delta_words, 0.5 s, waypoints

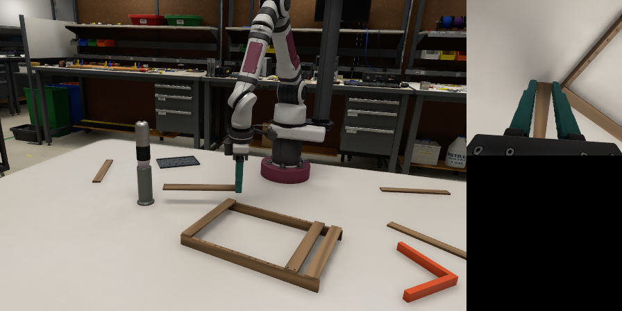R 26 367 870, 0 99 15, 2 15 -99, 24. Camera 428, 1 31 95, 100 -3 0

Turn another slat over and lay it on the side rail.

R right 55 up 5 near 48 tipnear 4 ccw 36 tipright 2 close 3
